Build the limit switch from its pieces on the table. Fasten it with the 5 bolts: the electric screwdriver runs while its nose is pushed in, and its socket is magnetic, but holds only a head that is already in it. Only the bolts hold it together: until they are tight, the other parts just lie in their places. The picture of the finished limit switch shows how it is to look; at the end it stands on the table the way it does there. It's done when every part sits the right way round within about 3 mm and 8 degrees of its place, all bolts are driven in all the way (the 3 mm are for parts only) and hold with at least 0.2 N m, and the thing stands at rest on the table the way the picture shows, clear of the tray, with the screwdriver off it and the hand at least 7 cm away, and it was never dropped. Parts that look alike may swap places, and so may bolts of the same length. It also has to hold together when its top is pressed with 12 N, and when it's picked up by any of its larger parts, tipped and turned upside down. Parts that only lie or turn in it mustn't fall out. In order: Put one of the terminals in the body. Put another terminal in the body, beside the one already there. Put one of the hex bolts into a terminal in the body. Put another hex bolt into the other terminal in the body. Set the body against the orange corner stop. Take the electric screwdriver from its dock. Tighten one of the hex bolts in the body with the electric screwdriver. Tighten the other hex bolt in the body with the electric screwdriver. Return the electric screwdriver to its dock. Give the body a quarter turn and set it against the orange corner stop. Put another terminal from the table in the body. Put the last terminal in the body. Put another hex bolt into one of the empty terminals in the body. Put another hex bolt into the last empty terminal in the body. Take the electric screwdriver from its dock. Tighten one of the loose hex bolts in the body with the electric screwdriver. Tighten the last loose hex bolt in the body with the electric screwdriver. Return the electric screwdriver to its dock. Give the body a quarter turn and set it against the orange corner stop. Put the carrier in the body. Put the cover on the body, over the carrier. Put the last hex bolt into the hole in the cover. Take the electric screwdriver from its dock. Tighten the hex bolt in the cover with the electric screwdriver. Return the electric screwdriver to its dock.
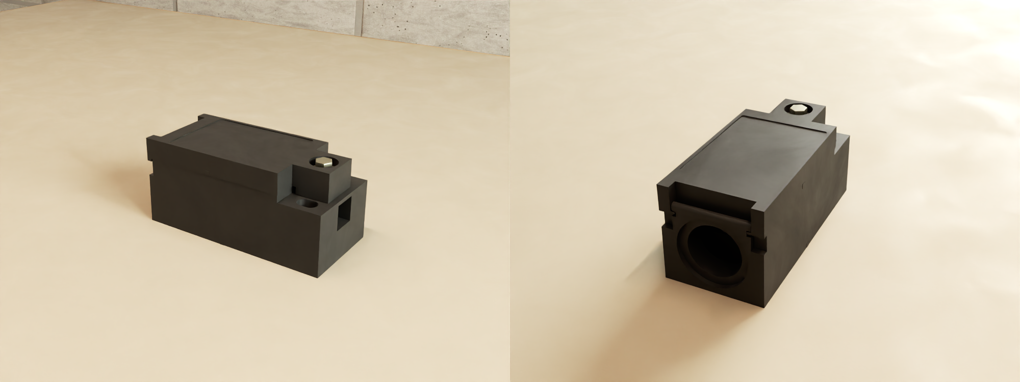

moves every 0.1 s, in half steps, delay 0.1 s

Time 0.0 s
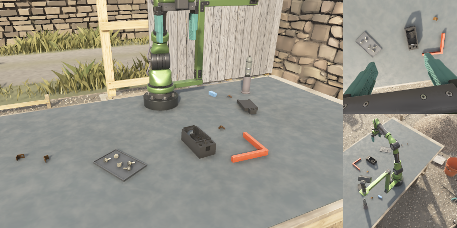C525 R503533445500600500593500538094e489495519

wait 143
R503506503500498500460
R509518508499496498460
R520534515500492497460
R532556523500486494460
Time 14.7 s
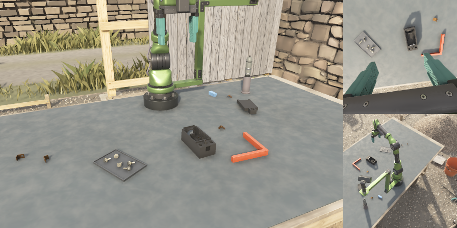C525 R504536446501600500592500540084e489495521

R540572529499478493460
R545580532497474490462
R548582533495470488500
R550578531495466488500
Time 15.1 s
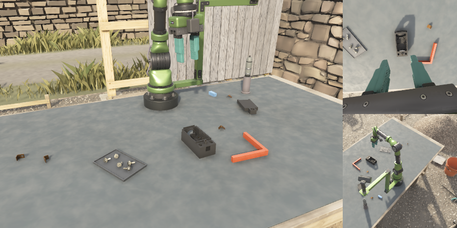C525 R513552453507600499584495554036e488493527

R551576533495464488500
R551578536494462487500
R550580534493462485500
R548580533491462486500
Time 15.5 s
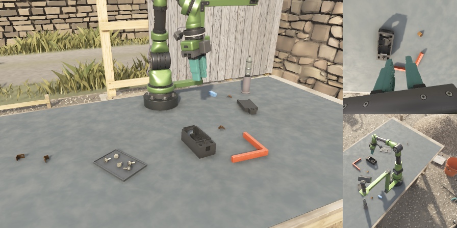C525 R524569460517599498565490576025e488493532

R547580531490462488500
R547582531490464488500
R547584531490464488500
R545584532488466489500
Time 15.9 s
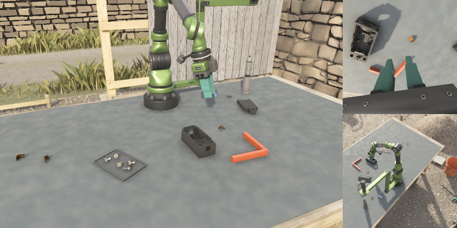C525 R534587467526596498540491591025e489493530

R541586531488470489500
R537584529488474489500
R529578525491478492500
R520568517493482495500
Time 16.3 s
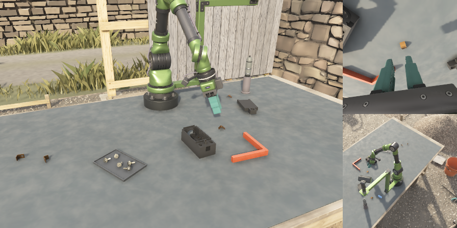C525 R543605474534594496519497598025e493495522

R513556510496488495500
R507540505496494495500
R501526502497496497500
R500512500
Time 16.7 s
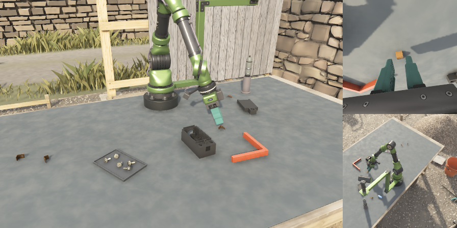C525 R546616476538593496511500599025e495499512

hold
hold
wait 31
R501508502500498500500
R503518500500496500500
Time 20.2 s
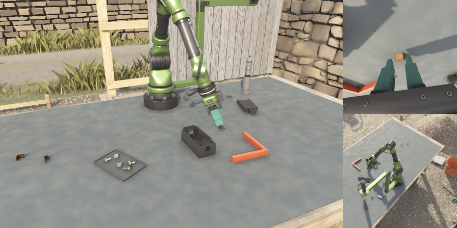C525 R546617476538593496510500599025e494499510

R503524500500496500500
R502522499
R500514500
hold
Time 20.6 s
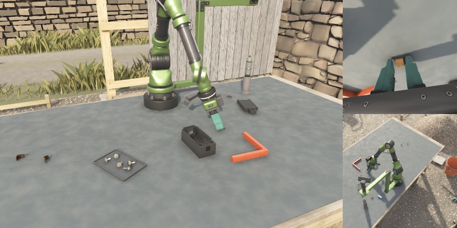C525 R546622476538593497508500600025e495502505

hold
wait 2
R500500500498500501475
hold
hold
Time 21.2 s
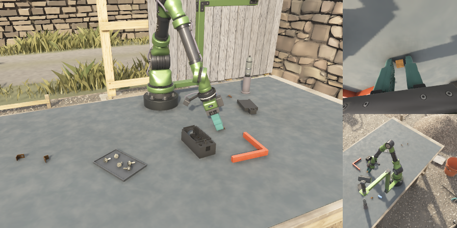C525 R546622476537593497508500600023e495502504

hold
hold
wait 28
R500496500501500502500
R502482499505502506500
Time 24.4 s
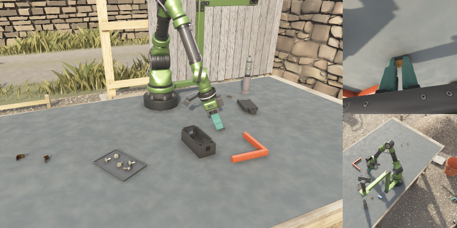C525 R546622476537593497508500600014e495502505

R500472497510504515500
R492472494519508529500
R485476489525514542500
R482484484526518549500
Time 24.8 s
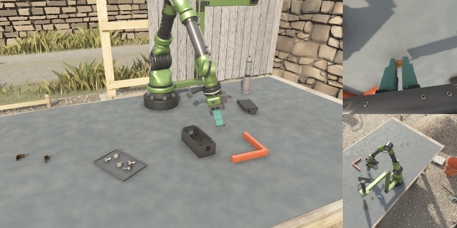C525 R545617475523597506513491599014e502500511

R482490481525518552500
R482492481524516550500
R482492484522514552500
R481494487521516553500
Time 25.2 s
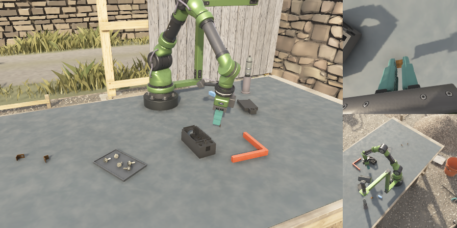C525 R541614471487597523531482593014e514506507

R481496487518516553500
R481498487517514554500
R480500485517512554500
R479502484517512554500
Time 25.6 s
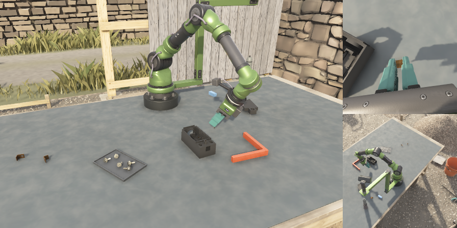C525 R537613468454581538547486587014e527519500

R479504484514510551500
R483512489512508545500
R488518492508506535500
R493520498505504522500
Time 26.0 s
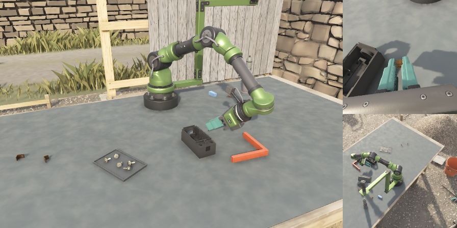C525 R533615464433556548557497582014e537538492

R496516501502502512500
hold
hold
hold
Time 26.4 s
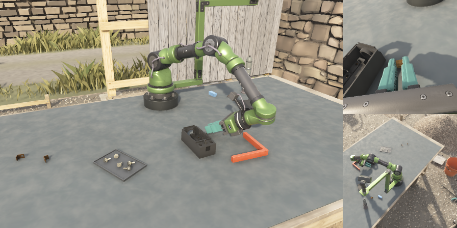C525 R532618464429550550558501582014e539546491

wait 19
R500502500500500500509
R500504500
R500506500
R498506501
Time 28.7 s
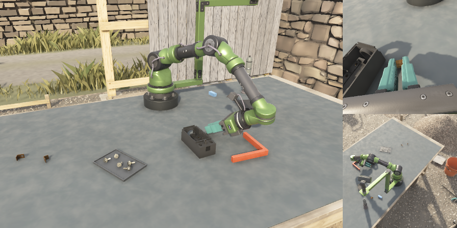C525 R532618464429550550558501582014e539546491

R500506500499500498500
R504504499496500495500
R506506498495500494500
R506508498495500491500
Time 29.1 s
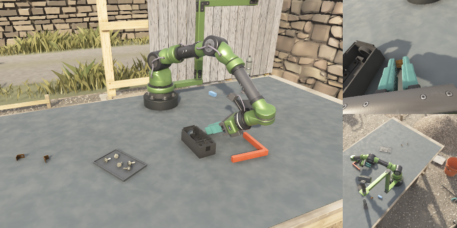C525 R533619464430551549558501582015e539546491

R505510496495500491500
R505510496495500491500
R503508497495500494514
R502504499497500497511
